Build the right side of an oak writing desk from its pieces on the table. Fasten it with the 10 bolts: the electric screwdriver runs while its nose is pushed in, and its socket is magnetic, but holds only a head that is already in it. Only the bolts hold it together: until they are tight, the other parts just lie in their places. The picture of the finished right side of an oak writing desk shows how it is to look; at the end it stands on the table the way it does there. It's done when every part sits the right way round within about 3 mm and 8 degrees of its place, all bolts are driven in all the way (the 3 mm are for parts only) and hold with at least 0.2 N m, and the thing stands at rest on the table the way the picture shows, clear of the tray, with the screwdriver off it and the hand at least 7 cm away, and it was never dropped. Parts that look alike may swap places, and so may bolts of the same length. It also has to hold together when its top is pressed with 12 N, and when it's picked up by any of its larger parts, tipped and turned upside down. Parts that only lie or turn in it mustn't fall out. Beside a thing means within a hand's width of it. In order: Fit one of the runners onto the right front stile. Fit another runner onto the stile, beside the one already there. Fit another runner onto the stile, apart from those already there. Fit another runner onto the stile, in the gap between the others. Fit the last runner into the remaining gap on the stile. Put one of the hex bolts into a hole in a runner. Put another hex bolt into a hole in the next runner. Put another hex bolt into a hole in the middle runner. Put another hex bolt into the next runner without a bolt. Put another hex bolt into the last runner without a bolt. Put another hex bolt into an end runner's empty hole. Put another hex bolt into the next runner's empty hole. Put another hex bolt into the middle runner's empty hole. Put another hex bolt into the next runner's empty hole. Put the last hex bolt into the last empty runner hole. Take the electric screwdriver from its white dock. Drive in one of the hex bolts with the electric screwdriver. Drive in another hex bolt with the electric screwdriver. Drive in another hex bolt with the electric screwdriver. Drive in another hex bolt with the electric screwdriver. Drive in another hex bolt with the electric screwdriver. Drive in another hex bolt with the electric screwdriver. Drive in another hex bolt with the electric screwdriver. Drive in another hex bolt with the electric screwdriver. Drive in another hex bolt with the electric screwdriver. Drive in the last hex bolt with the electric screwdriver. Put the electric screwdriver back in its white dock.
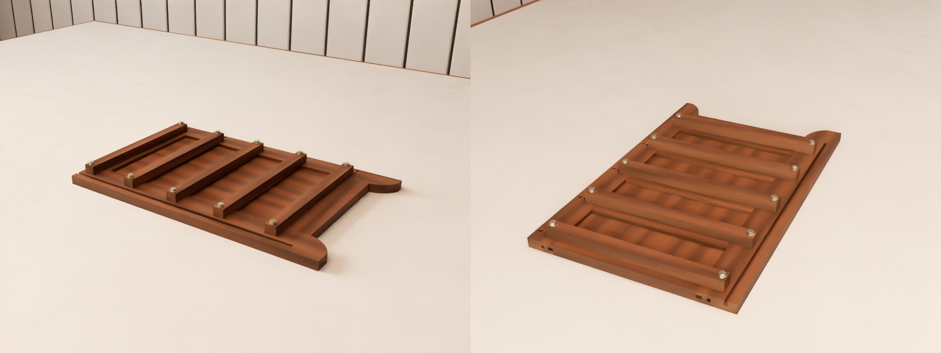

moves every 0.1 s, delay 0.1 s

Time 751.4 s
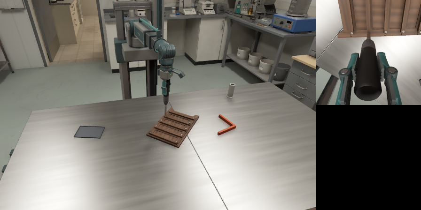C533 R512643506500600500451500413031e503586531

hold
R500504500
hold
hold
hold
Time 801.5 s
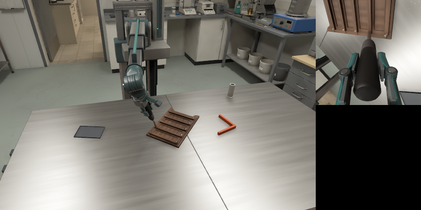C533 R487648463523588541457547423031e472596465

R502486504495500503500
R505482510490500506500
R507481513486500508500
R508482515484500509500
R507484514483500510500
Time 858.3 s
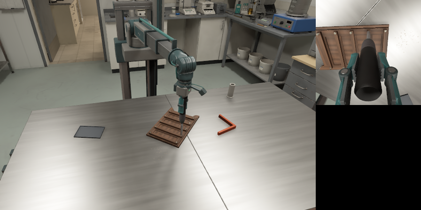C533 R531642461501600501451501413031e521585485

hold
R500504500
hold
R500505499
hold
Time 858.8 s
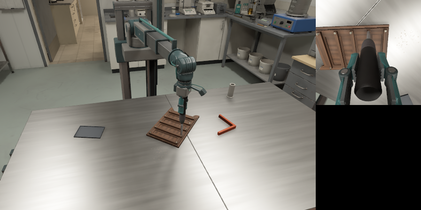C533 R531642461501600501451501413031e521585485

hold
hold
hold
hold
R500503500
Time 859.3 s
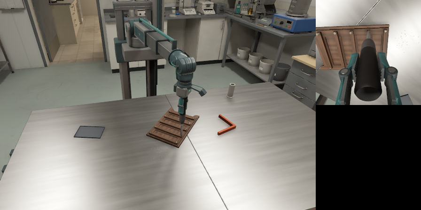C533 R531642461501600501451501413031e521586484

hold
hold
hold
R500504501
hold
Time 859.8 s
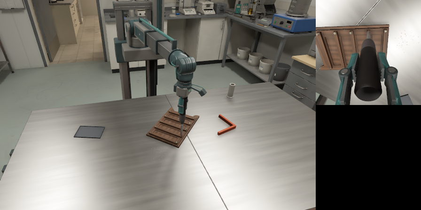C533 R531642461501600501451501413031e521586484

hold
R500504500
hold
R500504500
hold
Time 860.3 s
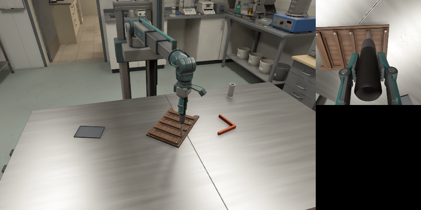C533 R531643461501600500451501413031e521586485

R500504500
hold
hold
hold
hold
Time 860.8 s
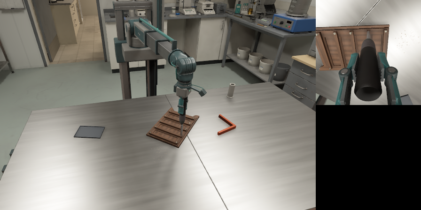C533 R531643461501600500451501413031e521586485

hold
R500504499
R501504499
hold
R500505499
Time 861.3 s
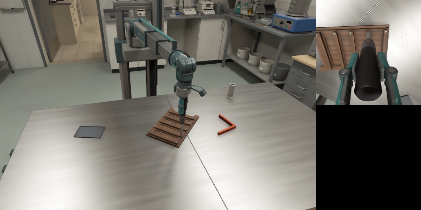C533 R531643461500600501451501413031e522586484

R500505500
hold
hold
hold
R500504500
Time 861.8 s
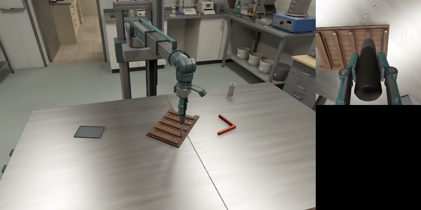C533 R531643461500600501451501413031e521587485

hold
hold
hold
hold
R500504500
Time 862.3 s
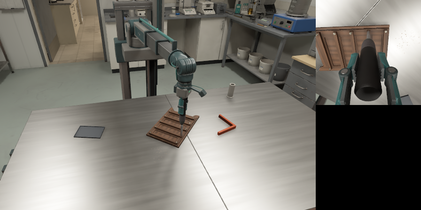C533 R531644461500600501451501413031e521587485

hold
hold
R500505500
hold
hold
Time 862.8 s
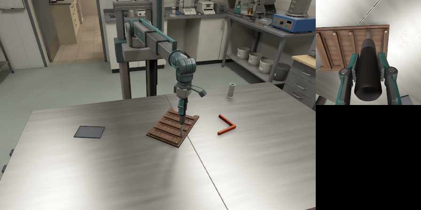C533 R531644461500600500451501413031e521587485

hold
hold
R500505500
hold
hold
